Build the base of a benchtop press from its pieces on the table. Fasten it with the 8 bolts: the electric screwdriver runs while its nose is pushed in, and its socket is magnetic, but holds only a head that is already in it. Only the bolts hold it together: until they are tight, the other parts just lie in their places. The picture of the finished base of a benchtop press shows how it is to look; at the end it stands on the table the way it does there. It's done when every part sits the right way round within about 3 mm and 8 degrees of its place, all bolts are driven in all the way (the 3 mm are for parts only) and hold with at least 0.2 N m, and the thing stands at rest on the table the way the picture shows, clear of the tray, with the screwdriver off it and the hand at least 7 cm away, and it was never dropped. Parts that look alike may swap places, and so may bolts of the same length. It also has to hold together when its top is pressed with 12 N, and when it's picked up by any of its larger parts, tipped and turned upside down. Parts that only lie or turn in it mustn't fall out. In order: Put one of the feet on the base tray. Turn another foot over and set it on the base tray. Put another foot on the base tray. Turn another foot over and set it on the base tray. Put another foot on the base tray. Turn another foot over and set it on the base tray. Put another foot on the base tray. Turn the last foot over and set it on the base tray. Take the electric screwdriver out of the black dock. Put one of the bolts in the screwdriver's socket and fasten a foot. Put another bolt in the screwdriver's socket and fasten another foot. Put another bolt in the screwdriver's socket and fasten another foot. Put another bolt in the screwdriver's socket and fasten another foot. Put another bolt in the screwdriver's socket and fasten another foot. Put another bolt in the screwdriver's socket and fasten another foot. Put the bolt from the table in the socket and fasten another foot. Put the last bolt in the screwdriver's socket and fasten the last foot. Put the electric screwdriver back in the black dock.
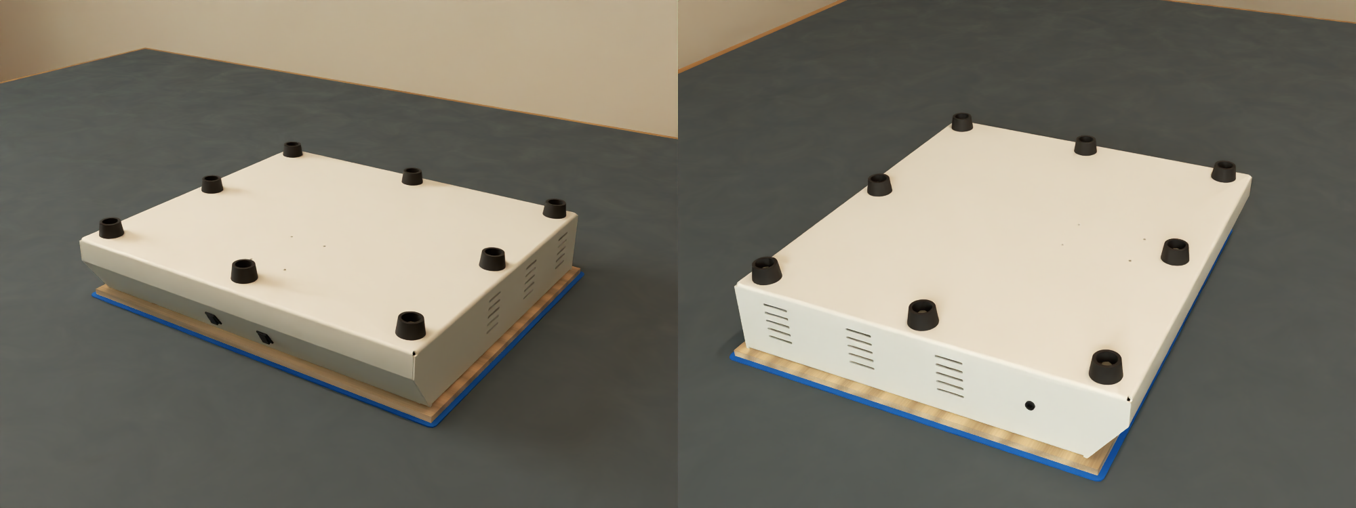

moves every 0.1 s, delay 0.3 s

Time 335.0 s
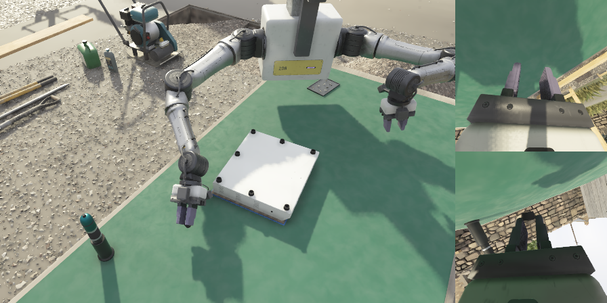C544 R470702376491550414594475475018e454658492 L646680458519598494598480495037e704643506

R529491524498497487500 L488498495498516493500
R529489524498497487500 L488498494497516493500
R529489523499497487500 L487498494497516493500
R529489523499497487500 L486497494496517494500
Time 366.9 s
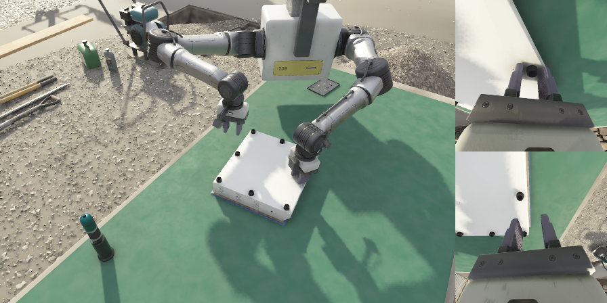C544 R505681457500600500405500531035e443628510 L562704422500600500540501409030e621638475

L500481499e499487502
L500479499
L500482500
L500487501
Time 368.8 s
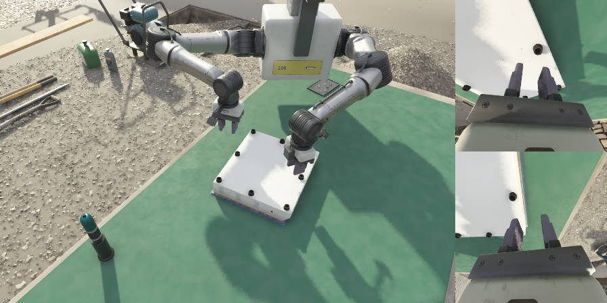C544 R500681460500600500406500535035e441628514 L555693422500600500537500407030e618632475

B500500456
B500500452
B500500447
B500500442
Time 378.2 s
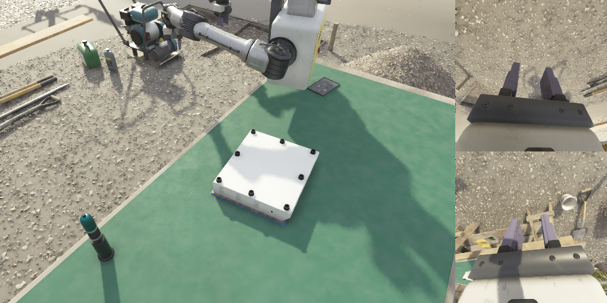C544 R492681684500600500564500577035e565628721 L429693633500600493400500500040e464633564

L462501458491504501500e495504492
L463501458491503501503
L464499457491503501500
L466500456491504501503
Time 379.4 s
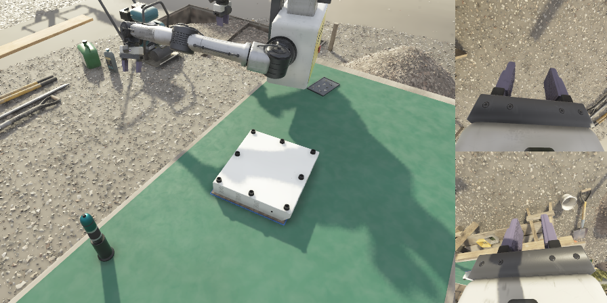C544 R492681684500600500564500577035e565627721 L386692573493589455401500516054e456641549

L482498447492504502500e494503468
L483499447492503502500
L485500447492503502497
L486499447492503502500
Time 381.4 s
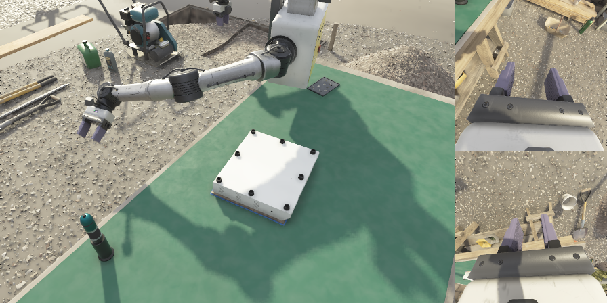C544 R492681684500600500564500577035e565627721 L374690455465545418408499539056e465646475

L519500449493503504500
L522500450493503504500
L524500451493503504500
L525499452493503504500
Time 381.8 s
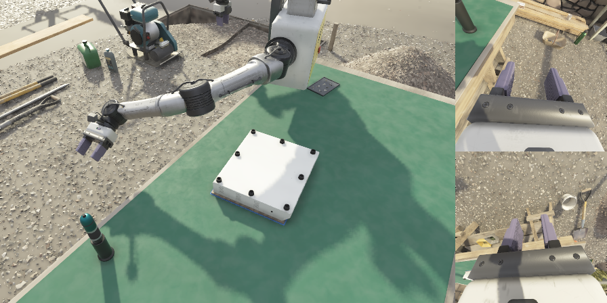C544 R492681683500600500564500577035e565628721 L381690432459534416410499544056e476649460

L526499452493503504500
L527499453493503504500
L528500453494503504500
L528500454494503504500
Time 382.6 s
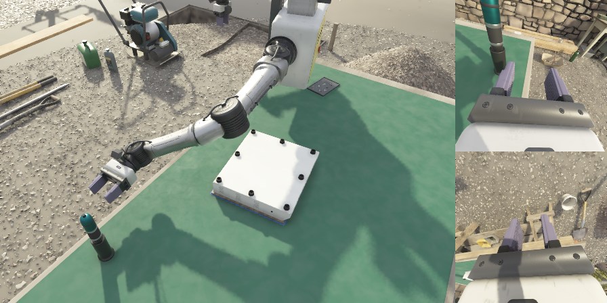C544 R492681684500600500564500577035e565627721 L405690390448511415415499552056e502653439

L514498475497502502500
L510499483497501502500
L505500491
hold
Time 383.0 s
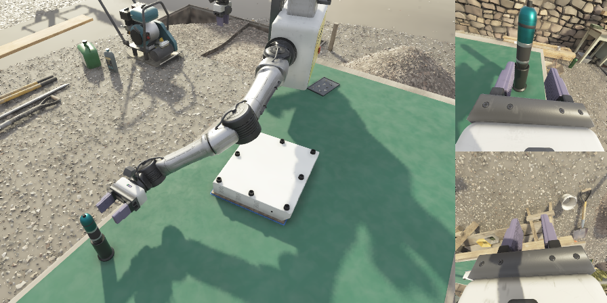C544 R492681683500600500564500577035e565628721 L415689373445502416416500555056e511655436

hold
hold
hold
hold
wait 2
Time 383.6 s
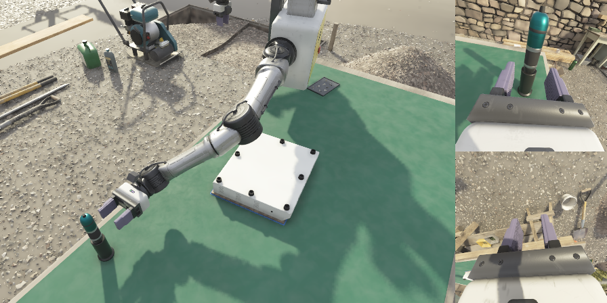C544 R492681684500600500564500577035e565628721 L417689370445500417417500555056e512655435

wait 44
L497500496
L492499490
L487499485
L485500482
L486500482
L489500484
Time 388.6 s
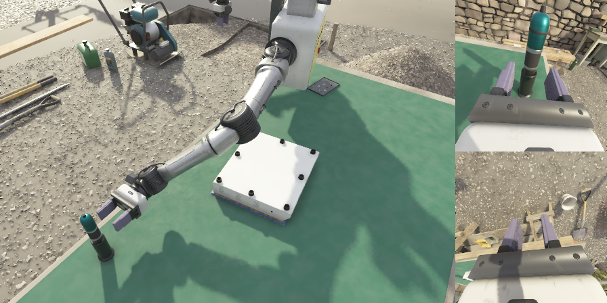C544 R492681684500600500564500577035e565628721 L415689368445500417417500555056e509655436

L491500487
L493500490
L495500495
L498500498
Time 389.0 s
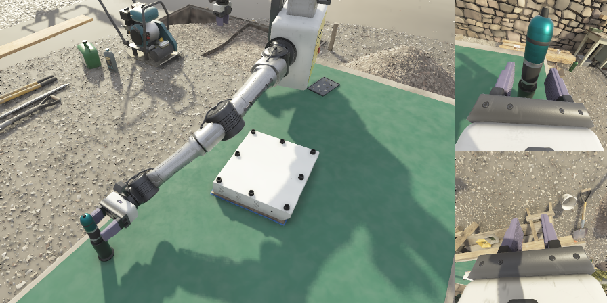C544 R492681684500600500564500577035e565628721 L409689360444500417417500556056e497658443

hold
L501500500500500500460
L500500500500500500460
L500500500500500500460
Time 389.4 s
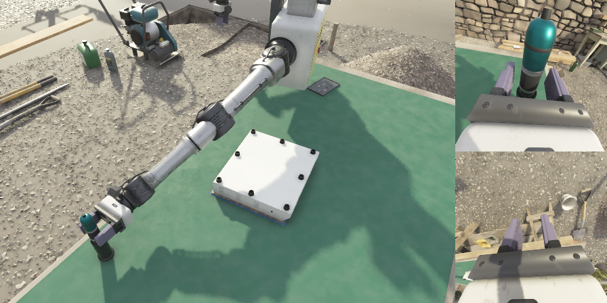C544 R492681684500600500564500577035e565628721 L407689357444500417417500556056e490663448

hold
L500500500500500500460
L500500499500500500460
L500500500
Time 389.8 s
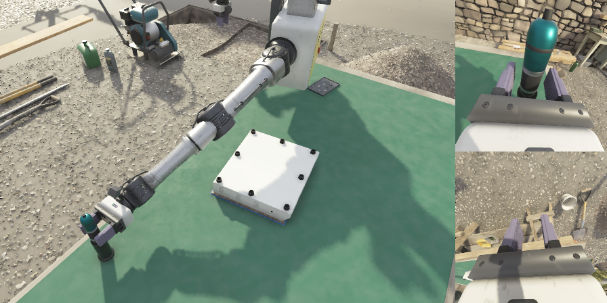C544 R492681684500600500564500577035e565628721 L407689357444500417417500556049e491662448

hold
hold
L500495500
L499489500
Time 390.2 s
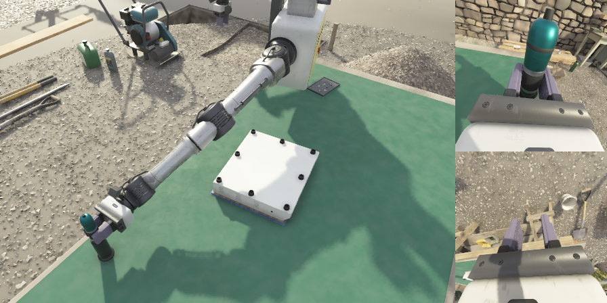C544 R492681684500600500564500577035e565628721 L407689357445500417417500555031e491662448

L500481499
L500475499
L500469499
L500464500
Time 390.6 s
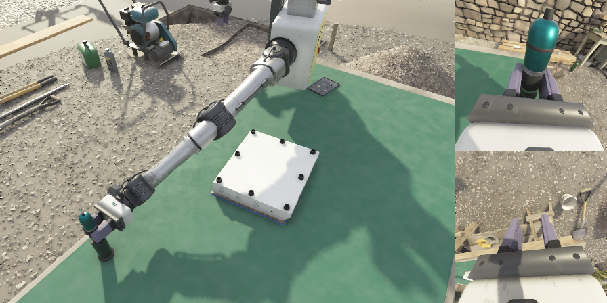C544 R492681684500600500564500577035e565628721 L407687358444500417417500556031e492661447

L500462500
L500463500
L496470510500502500500
L492479524501504499500
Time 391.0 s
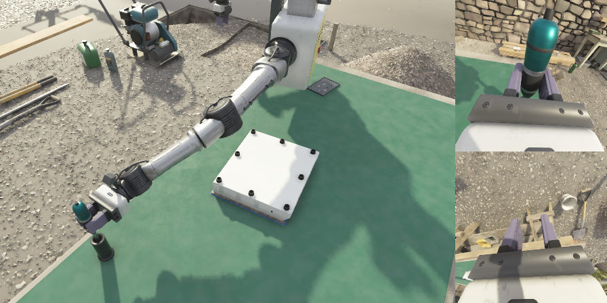C544 R492681684500600500564500577035e565628721 L407674357445500417417500555031e498655442

L488489537501505499500
L485497546502506498500
L483500551502507498500
L482501551503507498500
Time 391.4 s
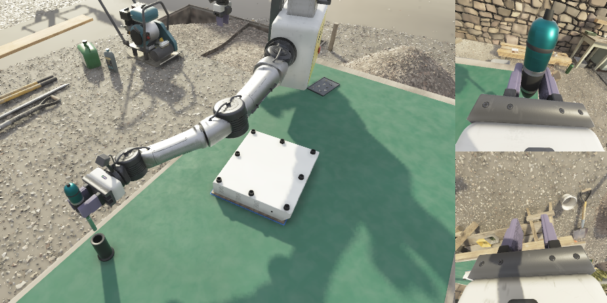C544 R492681683500600500564500577035e565628721 L406661362442502418418500558031e504652438

L482502551503507497500
L483502551502507497500
L485502552502507498500
L486502553503507498500
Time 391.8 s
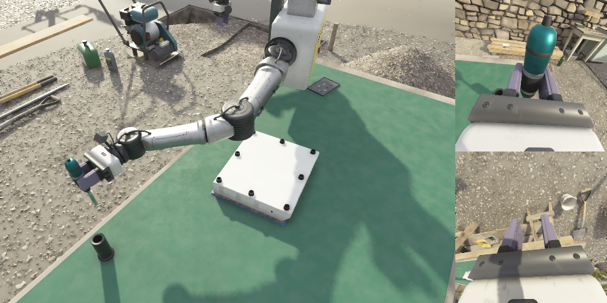C544 R492681684500600500564500577035e565628721 L399660384435506424424500565031e508652437

L488502554503507497500
L489503553502507497500
L491503553502507497500
L494502553503507497500
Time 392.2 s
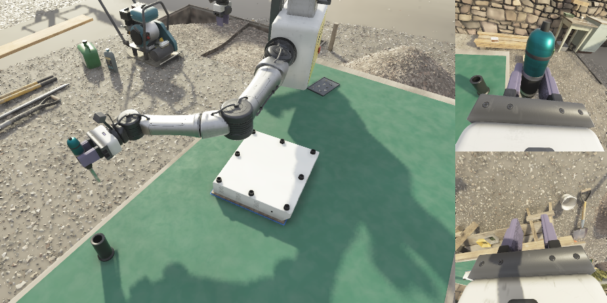C544 R492681684500600500564500577035e565628721 L392661406428511432431500573031e507652437

L496501553502508497500
L497501553502508497500
L499502553502507496500
L501502553502507496500
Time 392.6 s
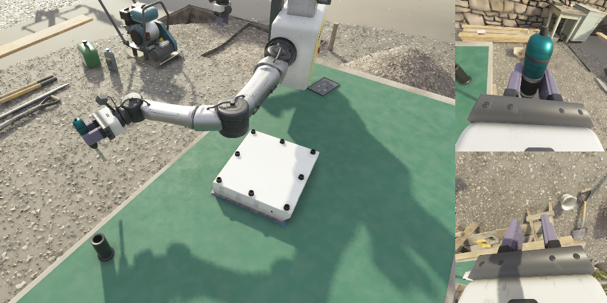C544 R492681684500600500564500577035e565628721 L388662430422517440439500580031e504651439

L503502555502508497500e489494507
L505501554502508497500
L507501553502508496500
L509502552502508496500
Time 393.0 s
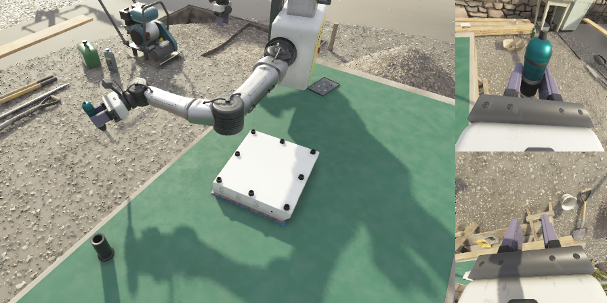C544 R492681684500600500564500577035e565628721 L388663453416523450449501586031e500650441

L512502552502508496500e488494508
Re501501500 L514502550501508496500
L516502550501509496500e488494509
Re501503499 L519502549502508495500
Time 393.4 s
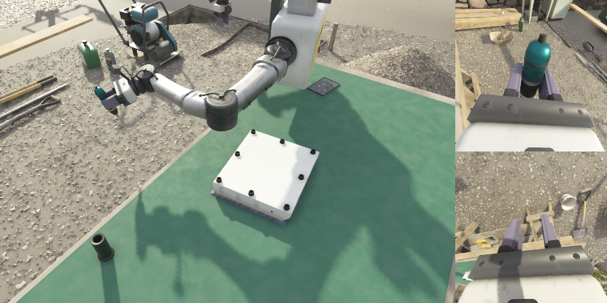C544 R492681684500600500564500577035e565627721 L391663477412529462460500592031e495648444

L521500549502508495500e488490510
L523502547501509495500
L525499547501509496500
L526503546500509495500
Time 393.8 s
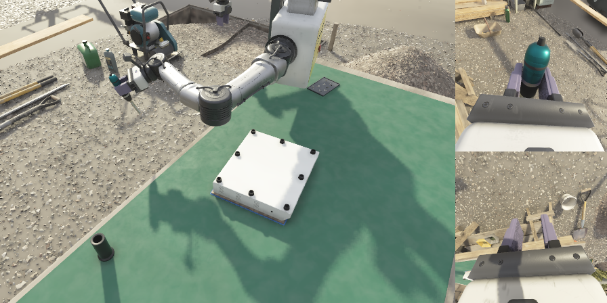C544 R492681684500600500564500577035e565627721 L398664499410535473472500596031e490646447

L528502545501509495500e486492514
L530502544501509495500
L532502542500509495500
L533502541500509495500e485490518
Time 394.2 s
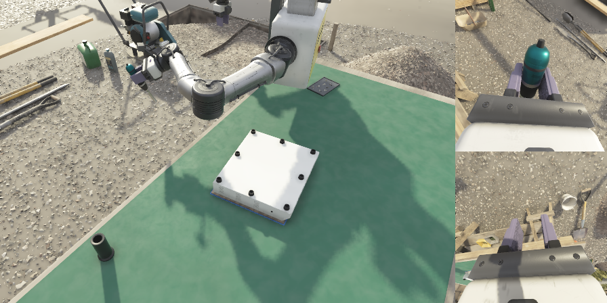C544 R492681684500600500564500577035e565627721 L408665520410542486485501599031e484643452

L530501536500509496500
L526500531500507496500
L519501523500505497500
L512501516501504498500
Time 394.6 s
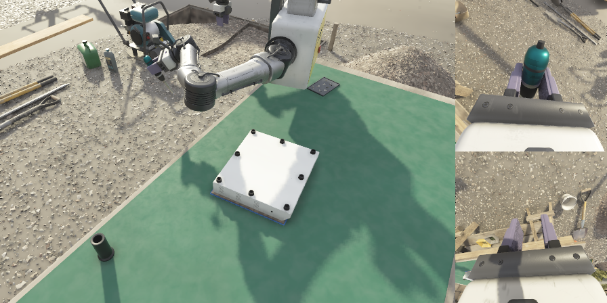C544 R492681684500600500564500577035e565627721 L422666539413548499499501600031e478640459

L506500508
L502499502500501499500
hold
L500499500
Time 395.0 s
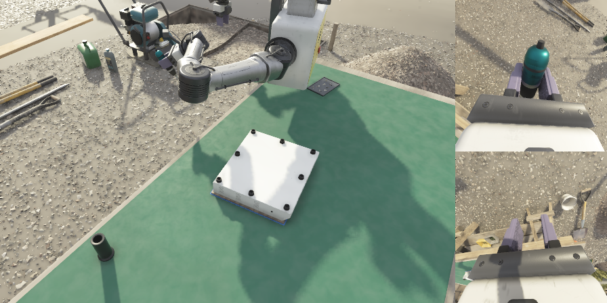C544 R492681684500600500564500577035e565628721 L431666550415552507508500600031e473637465

hold
hold
hold
hold
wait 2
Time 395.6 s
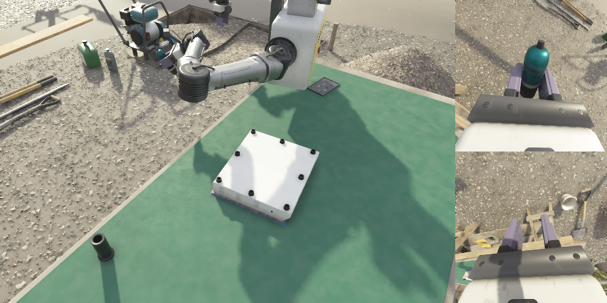C544 R492681684500600500564500577035e565628721 L432666551415553507508500600031e473637465

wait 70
R500499500 L500499500
R500495500 L500495500e500493501
R500488500e500488500 L500488500
R499482500e500481500 L499481500e500481501
R499477500e500476500 L499476500e499476501
R500472500e500471500 L500471500e499471501
R500469500e500469500 L500469500e499468501
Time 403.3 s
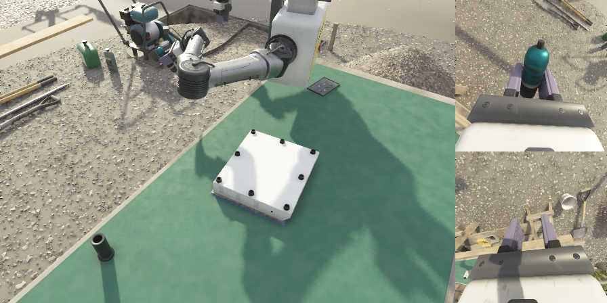C544 R493678684500600500564500577035e565625721 L432663551415553507508500600031e473634466

R500468500e499467501 L500467500e499467500
R499468500e499467502 L500467500e498467500
R499469500e498468503 L500469500e497469500
R500472500e498471504 L500472500e496472500
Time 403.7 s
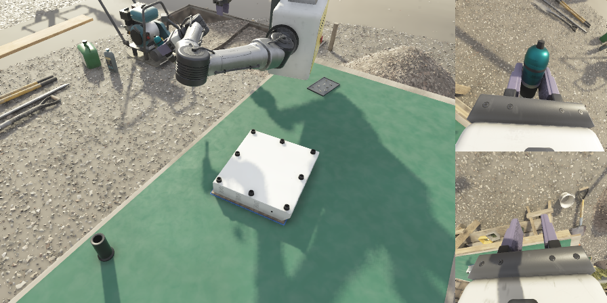C544 R492665684500600500564500577035e565613721 L432650551415553507508500600031e473622466

R500478500e498476505 L500478499e496476500
R500485500e497482506 L500484499e495482500
R500492500e497489505 L500490499e495490500
R500497500 L500496500500500500500
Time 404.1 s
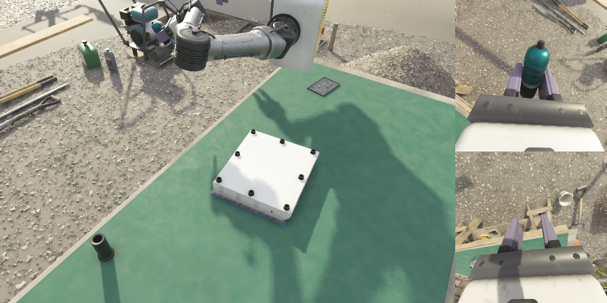C544 R492652684500600500564500577035e566600720 L432637551415553507508500600031e474609466

L500500500
hold
hold
hold
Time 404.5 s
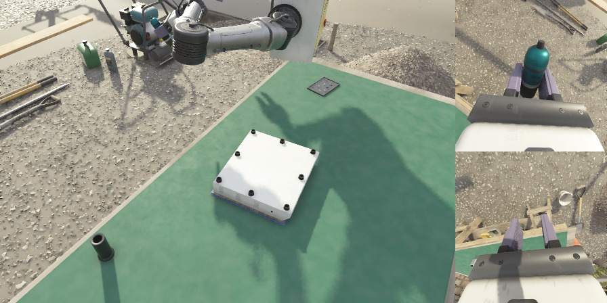C544 R492649684500600500564500577035e565595721 L431634551415553507508500600031e473604466

hold
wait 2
B500500502
B500500505
B500500509
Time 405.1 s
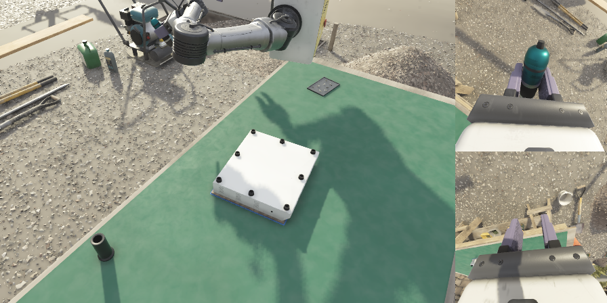C544 R492649684500600500564500577035e565595721 L432634551415553507508500600031e473604466

B500500513
B501500516
B501500520
B501499524
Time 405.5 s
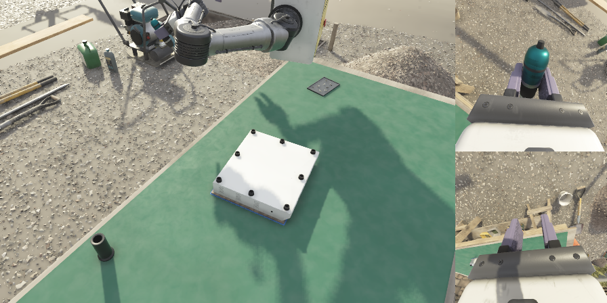C544 R490649682500600500563500578035e563595721 L432634548415553505506500600031e475604464

B501499528
B501500531
B502500535
B503499538
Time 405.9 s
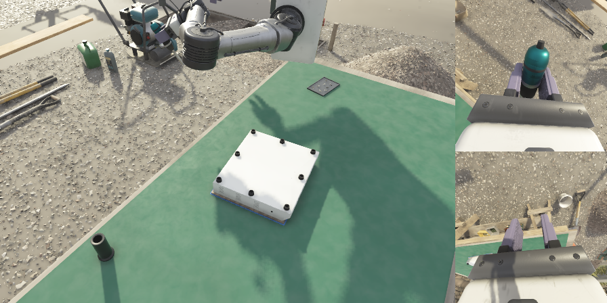C544 R483649676500600500558500582035e554595720 L434634539415553500500500600031e481604459

B503498542
B503498545
B504498548
B505498551
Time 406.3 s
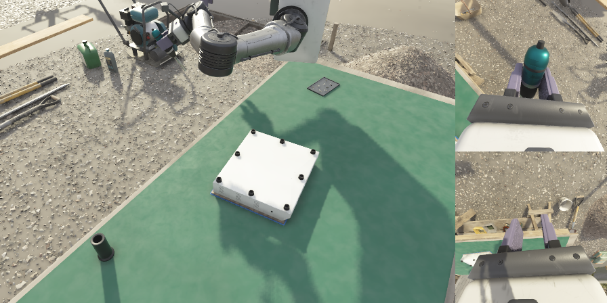C544 R471649666500600500548500588035e538595717 L438634524416553490489500599031e493604450

B506497555
B506495558
B507494560
B508494562
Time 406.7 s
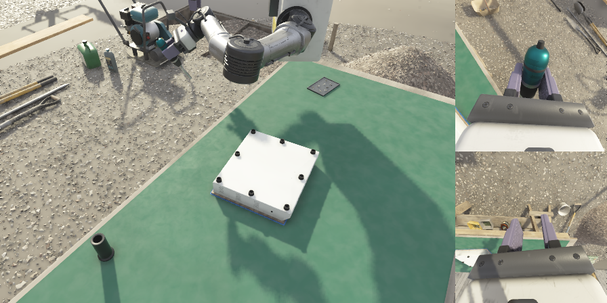C544 R457649650500600500534500594035e516595711 L445634505418553478474500596031e511604440

B508493566
B509492568
B510490570
B509488572
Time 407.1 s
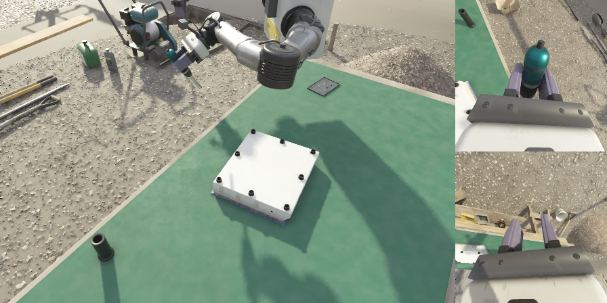C544 R442649630500600500516500599035e489595701 L458634485424553463456500590031e534604434

B509487574
B510485577
B510483579
B509482579
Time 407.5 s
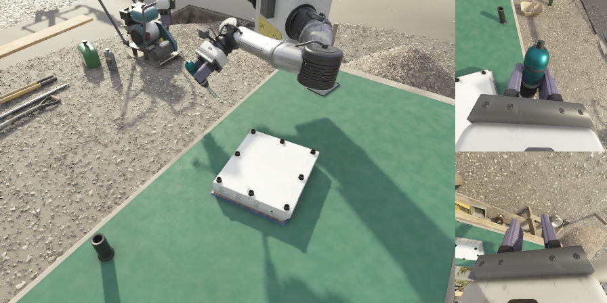C544 R429649605500600500494500600035e460595684 L475634467433553447438500578031e561604433

B508480581
B508479583
B507478584
B505476585
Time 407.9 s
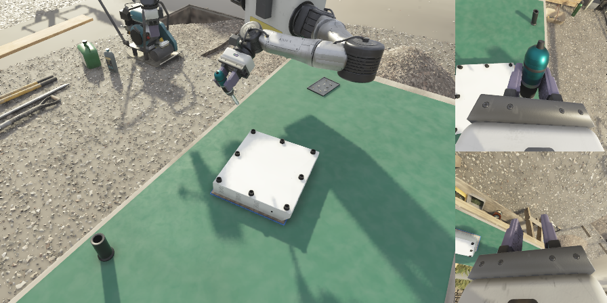C544 R420649576500600500470500596035e432595661 L499634453448553433421500561031e590604441

B503475585
B502474586
B501474586
B499474586
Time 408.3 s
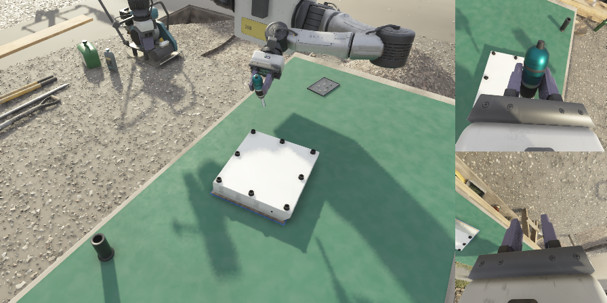C544 R419649547500600500447500585035e408595632 L527634449467553422408500539031e617604459

B497474586
B495474587
B493475587
B492476586
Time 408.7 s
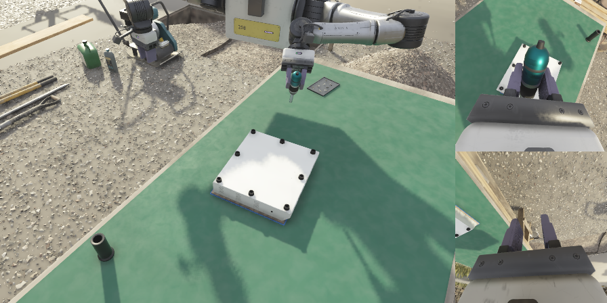C544 R426649521500600500426500568035e393595600 L556634455489553416401500513031e640604488

B491477585
B489478585
B488479584
B487481583
